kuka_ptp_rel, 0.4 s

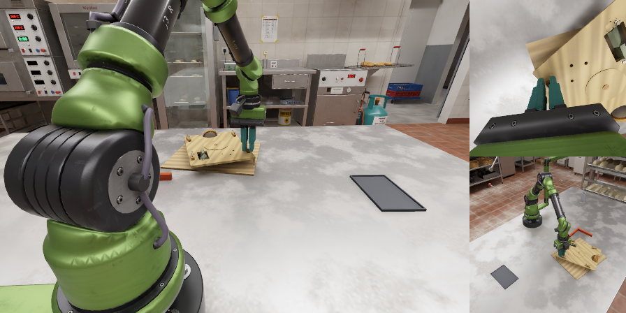R joints 18 38 -6 90 -12 61 -26, 440 -180 58, 0 0 -100, 28 96 0, 11. Camera -174 -122 314, 90 -2 -43, -3 -100 -1

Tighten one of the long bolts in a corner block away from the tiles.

PTP_REL {A1 5.50, A2 0.11, A3 7.42, A4 -0.35, A5 -6.20, A6 0.06, A7 -28.88}
